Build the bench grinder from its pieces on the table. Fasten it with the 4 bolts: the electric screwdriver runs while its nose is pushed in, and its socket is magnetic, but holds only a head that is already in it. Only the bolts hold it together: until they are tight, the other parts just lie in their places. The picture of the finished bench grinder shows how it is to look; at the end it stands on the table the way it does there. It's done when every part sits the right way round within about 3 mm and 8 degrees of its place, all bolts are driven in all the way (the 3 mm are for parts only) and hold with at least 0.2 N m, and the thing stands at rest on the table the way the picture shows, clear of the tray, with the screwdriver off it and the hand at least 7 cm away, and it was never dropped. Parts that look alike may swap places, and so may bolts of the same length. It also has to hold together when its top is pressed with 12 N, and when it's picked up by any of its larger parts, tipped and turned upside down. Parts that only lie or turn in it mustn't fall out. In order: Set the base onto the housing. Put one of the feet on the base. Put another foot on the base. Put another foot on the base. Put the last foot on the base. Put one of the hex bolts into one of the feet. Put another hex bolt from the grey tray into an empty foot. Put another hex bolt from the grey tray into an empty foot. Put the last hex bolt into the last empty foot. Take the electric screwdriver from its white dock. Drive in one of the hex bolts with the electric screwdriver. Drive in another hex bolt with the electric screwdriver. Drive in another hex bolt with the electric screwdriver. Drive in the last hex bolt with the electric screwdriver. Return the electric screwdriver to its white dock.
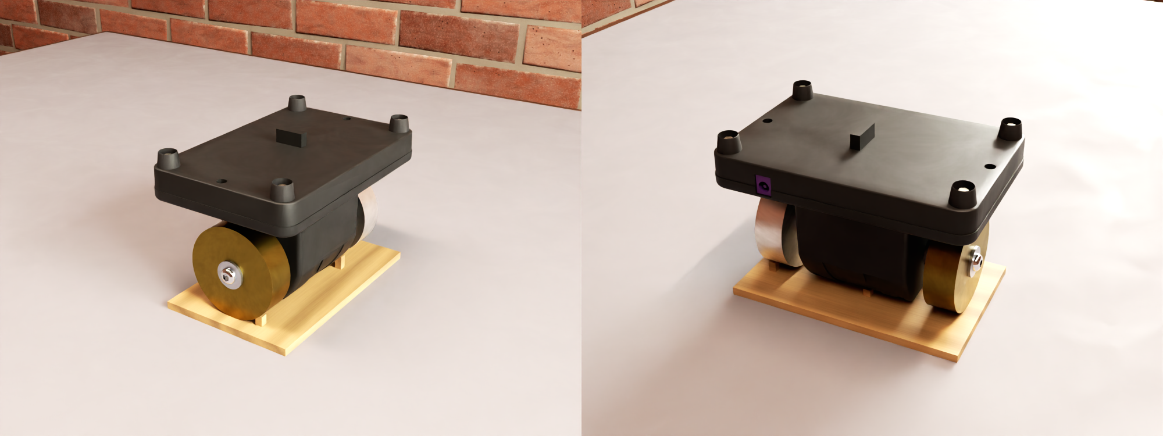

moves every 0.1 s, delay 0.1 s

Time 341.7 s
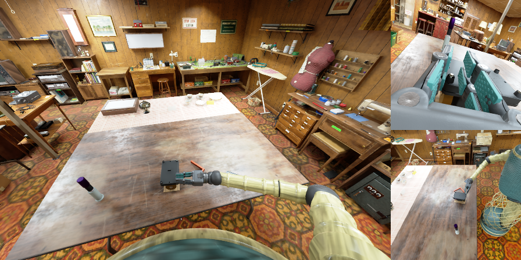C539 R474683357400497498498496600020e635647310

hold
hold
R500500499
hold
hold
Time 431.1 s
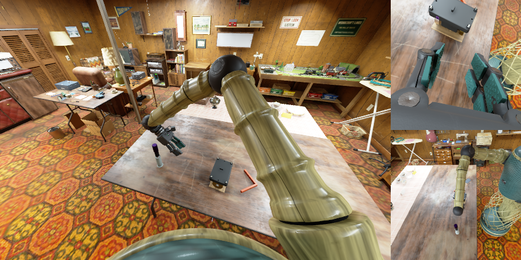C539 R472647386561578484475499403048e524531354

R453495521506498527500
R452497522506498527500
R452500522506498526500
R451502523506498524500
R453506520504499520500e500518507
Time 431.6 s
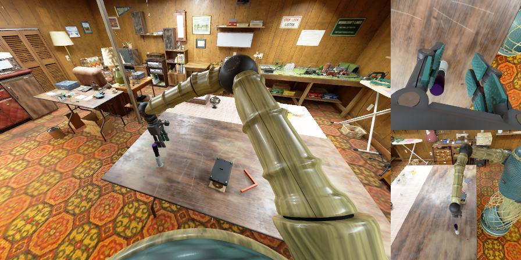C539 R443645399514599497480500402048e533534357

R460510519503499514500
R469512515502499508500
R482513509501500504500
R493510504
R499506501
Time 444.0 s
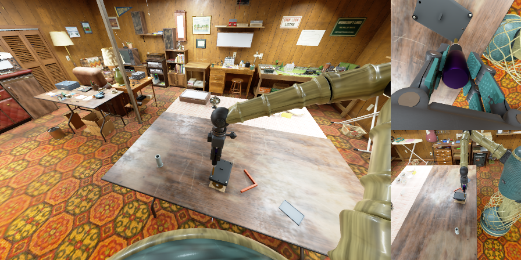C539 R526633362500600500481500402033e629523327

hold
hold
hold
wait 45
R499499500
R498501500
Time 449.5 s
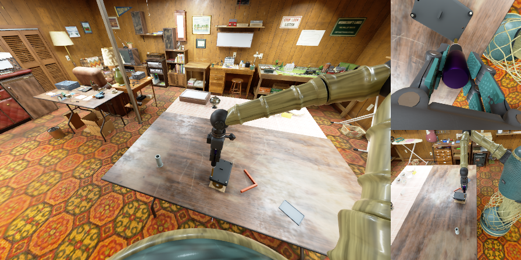C539 R525636362499600500481500402033e627524329

hold
hold
hold
hold
Re496492499
hold
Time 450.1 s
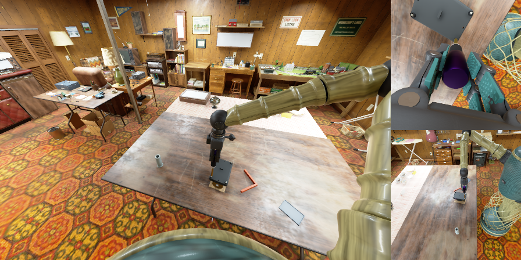C539 R525636362499600500481500402033e627524329

hold
hold
hold
hold
hold
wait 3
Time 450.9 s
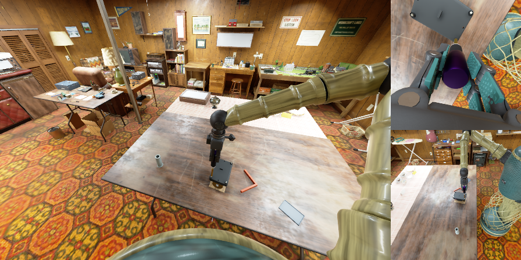C539 R525636362499600500481500402033e626522329

hold
R499499499
hold
R499499499
hold
hold
R499499500
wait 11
R500501499
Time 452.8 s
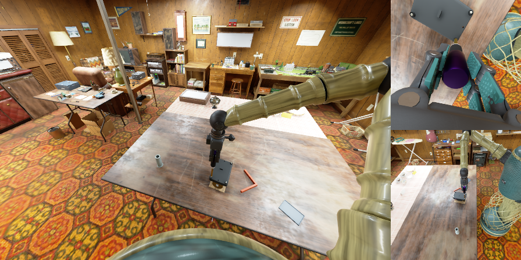C539 R524637362499600500481500402033e626522329

R500503499
R499504500
R499505500
hold
R500503500
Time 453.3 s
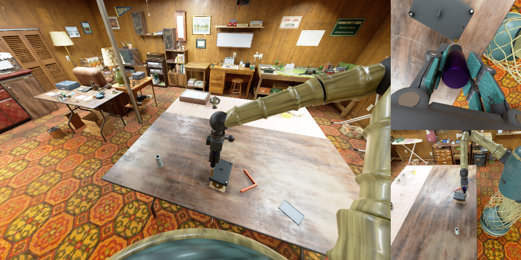C539 R524638362499600500481500402033e626523330

R500503500
R500504500
hold
R500504500
hold
R500504499
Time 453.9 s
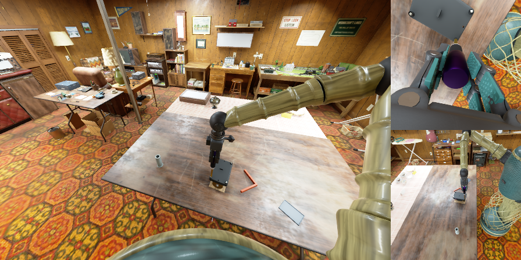C539 R524638362499600500481499402033e626523330

hold
R500505500
hold
hold
hold
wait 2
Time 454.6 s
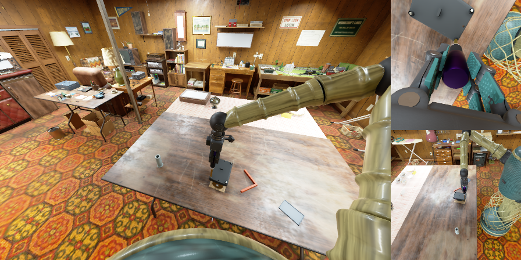C539 R524639362498600500481499402033e626523330

hold
hold
hold
hold
hold
R501505499
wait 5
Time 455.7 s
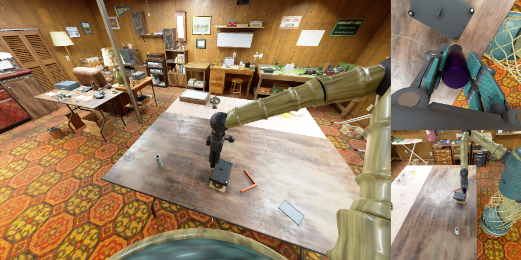C539 R524639362498600500481500402033e626523330

hold
hold
hold
hold
hold
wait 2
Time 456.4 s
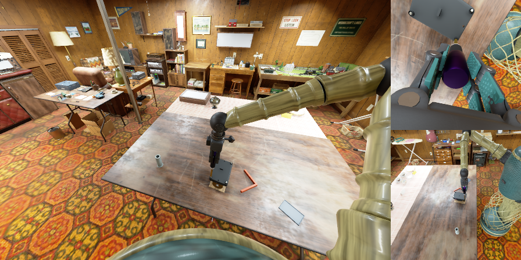C539 R524639362498600500481500402033e626523330

hold
R500505500
hold
hold
R501505500
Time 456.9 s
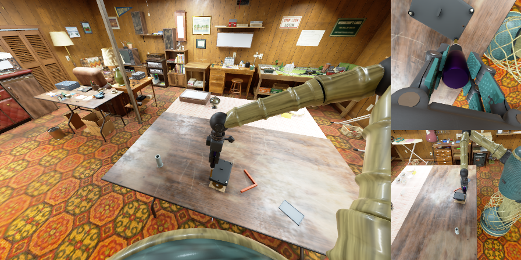C539 R524639362498600500481500402033e626523330

hold
hold
hold
hold
hold
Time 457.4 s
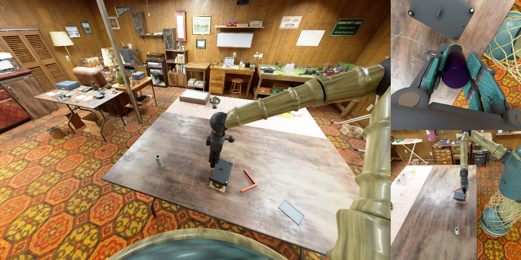C539 R524639362498600500481500402033e626524330

hold
hold
hold
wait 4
Re474468498
hold
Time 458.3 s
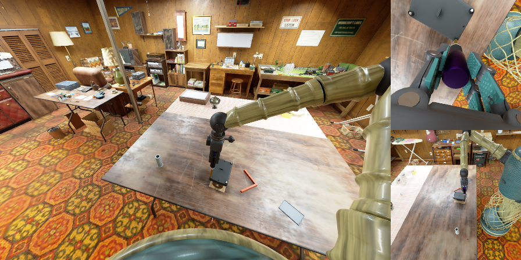C539 R524639362498600500481500402033e626524330

hold
R499504500500500500500
hold
hold
R499503499
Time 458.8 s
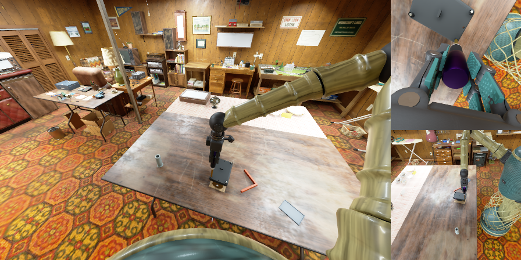C539 R524639362499600500481500402033e619515329

hold
R499504500
hold
R500504500
R499504500
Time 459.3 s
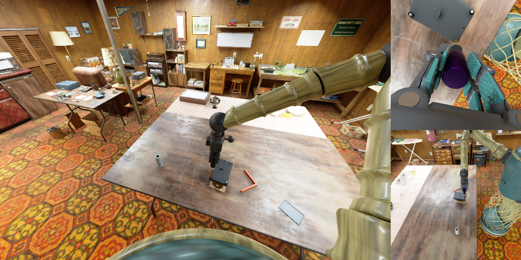C539 R524639362500600500481500402033e619515329

R498504499
R499504498
R500504498
R501505499
R501504500
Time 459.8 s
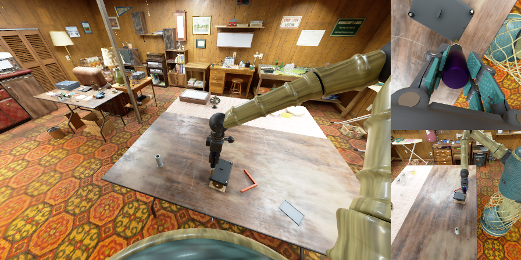C539 R524639362500600501481501402033e619515329

R501504500
R501505501
R500504501
R499504501
R498505501
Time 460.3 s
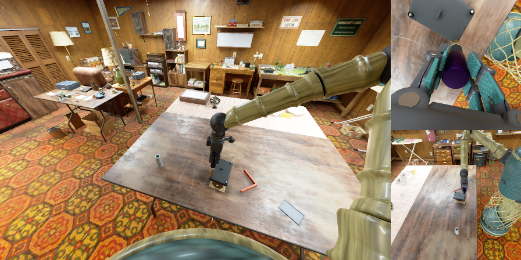C539 R525639362499600500481500402033e620515329

R498504500
hold
R500504499
R500505499
hold
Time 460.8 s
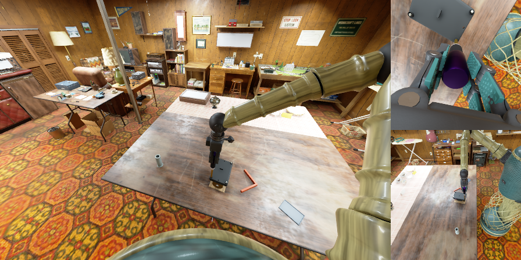C539 R524640362499600500481500402033e619515330

hold
hold
hold
hold
hold
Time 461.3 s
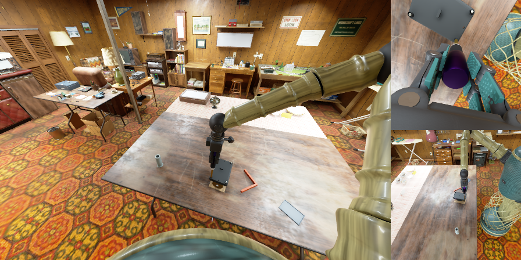C539 R524640362500600500481500402033e619515330

hold
hold
hold
Re497497501
hold
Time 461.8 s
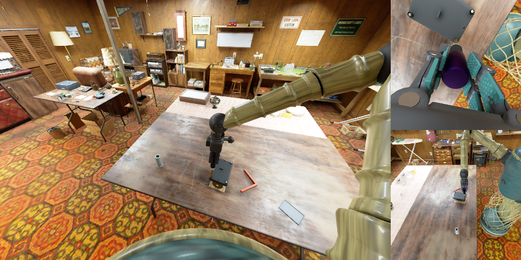C539 R524640362499600500481500402033e619514330

hold
R500504499
hold
R500505500
hold
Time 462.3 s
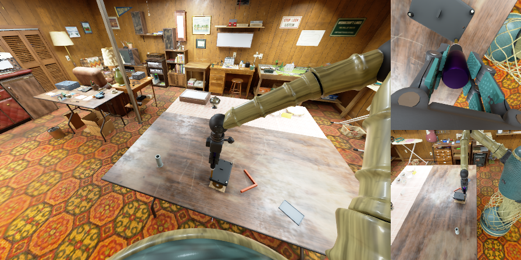C539 R524641362500600500481500402033e618514330

R500504500
hold
hold
hold
hold
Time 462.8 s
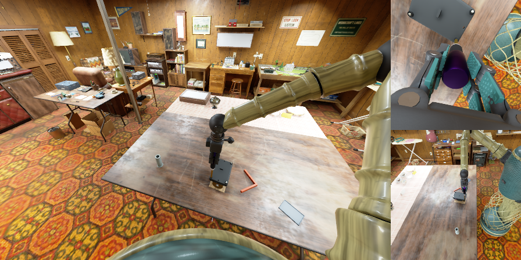C539 R524641362499600500481500402033e618514330

hold
hold
hold
hold
hold
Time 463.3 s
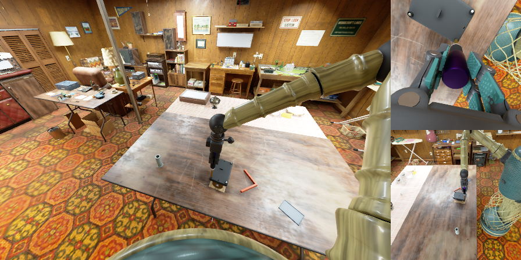C539 R524641362499600500481500402033e618514330

hold
hold
hold
hold
hold
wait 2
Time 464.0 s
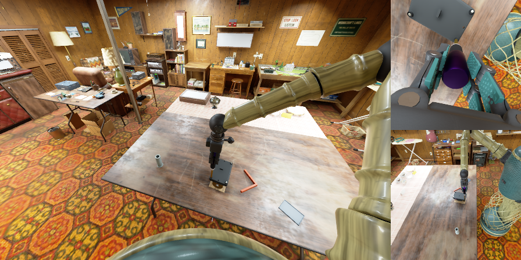C539 R524641362499600500481500402033e618514330

hold
hold
hold
hold
hold
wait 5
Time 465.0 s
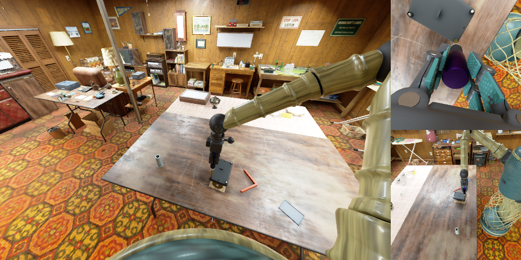C539 R524641362499600500481500402033e618514330

hold
hold
hold
hold
hold
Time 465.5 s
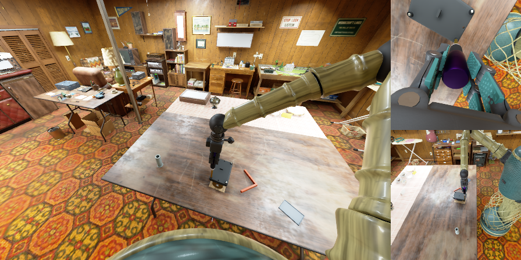C539 R524641362499600500481500402033e618514330

hold
hold
hold
hold
hold
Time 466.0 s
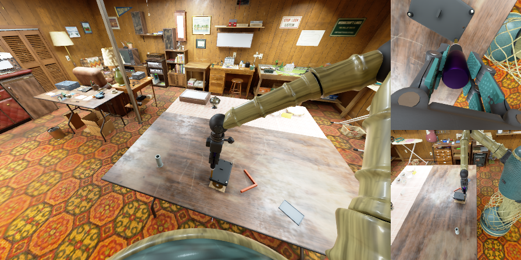C539 R524641362499600500481500402033e618514330

hold
hold
hold
hold
hold
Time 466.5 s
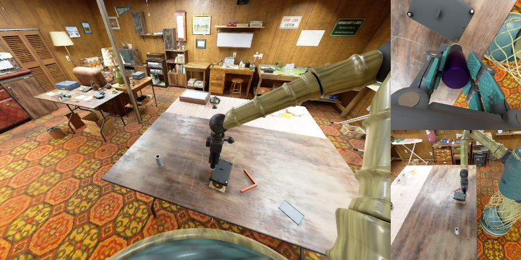C539 R524641362499600500481500402033e618514330

hold
hold
hold
R500501500
R500495500
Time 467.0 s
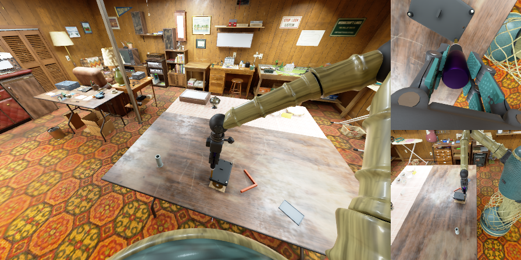C539 R524640362499600500481500402033e618514330

R504488498
R511480495
R524476489
R537483483
R542493480500500499500
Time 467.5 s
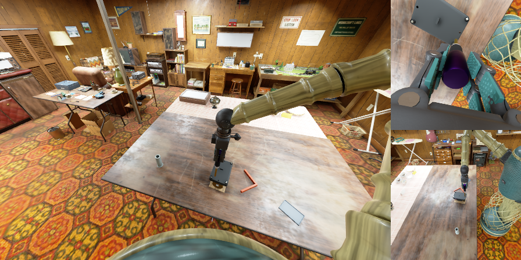C539 R535632357499600500481500402033e631512318

R539500482
R530504486
R518505491
R509504496
hold
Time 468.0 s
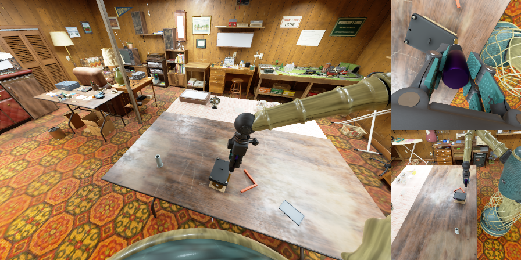C539 R548634351499600500481500402033e644516307

R500499500
hold
hold
hold
hold
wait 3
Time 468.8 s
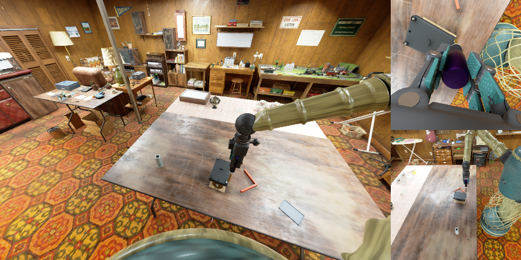C539 R549634351500600500481500402033e644516307

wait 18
R499500500
R496502501
R494503502
R494504503
R495504502500500501500
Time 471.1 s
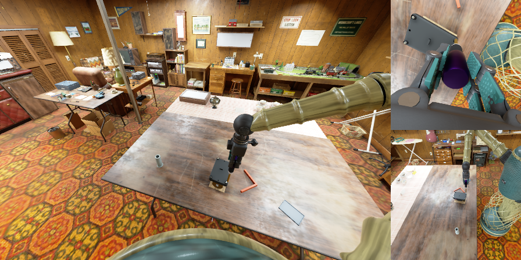C539 R547635352500600500481500402033e642516310

R497503500
R500502500
hold
hold
hold
R499498499
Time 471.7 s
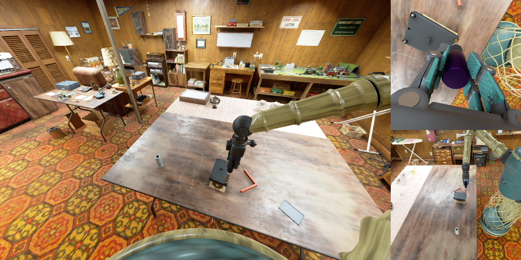C539 R547637352499600500481500402033e641517311

Re495494500
hold
hold
hold
hold
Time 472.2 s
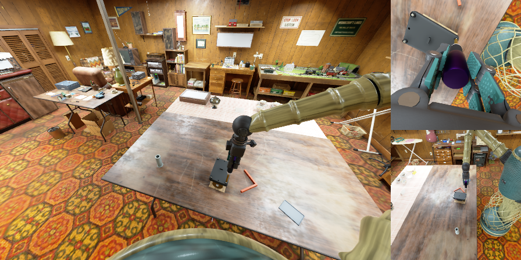C539 R546637352499600500481500402033e640515311

hold
hold
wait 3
R500500500
R499502500
R499503500
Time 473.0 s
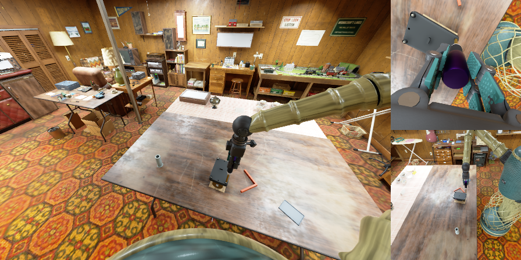C539 R546637352499600500481500402033e640515311

R499504500
R499504499
R500502500
R500502500
R500503500
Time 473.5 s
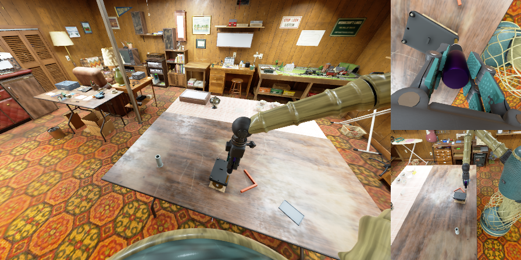C539 R546638352499600500481500402033e640516312

R500503500
R500503500
R500504500
hold
hold
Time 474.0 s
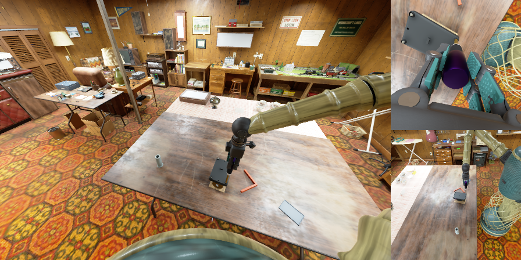C539 R546639352499600500481500402033e640516312

R500503500
R500504500
hold
R500504500
hold
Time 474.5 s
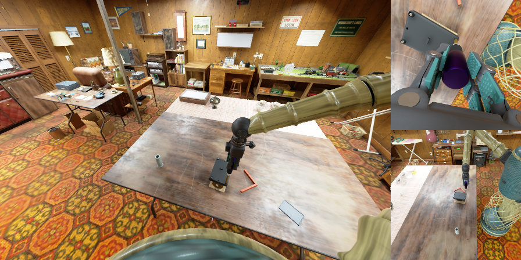C539 R546640352499600499481499402033e640516313

hold
R500504500
hold
hold
hold
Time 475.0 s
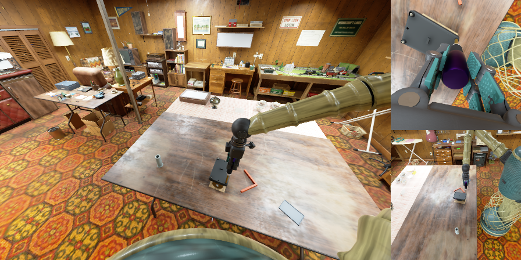C539 R546640353499600500481500402033e639516313

R500504500
R500504499
R500504499
hold
R501504500
